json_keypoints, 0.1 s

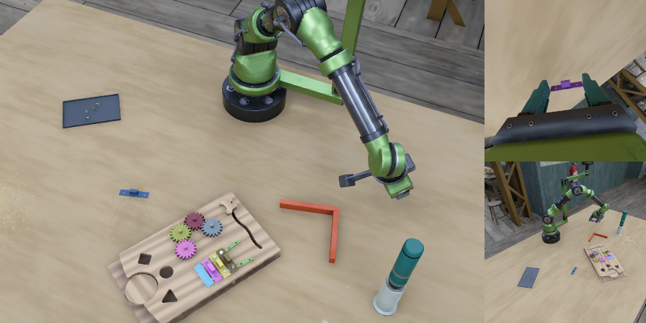R 169 409 77, -53 12 -84, -64 -71 29, 64. Camera 936 397 993, -57 -26 -78, -42 91 0
{"arm": {"points": [232.7, 393.9, 177.6, 196.1, 438.4, 64.3, 142.9, 378.7, 89.0]}}

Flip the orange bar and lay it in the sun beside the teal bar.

{"arm": {"points": [236.9, 390.2, 176.7, 196.3, 426.4, 63.6, 141.1, 389.7, 95.7]}}
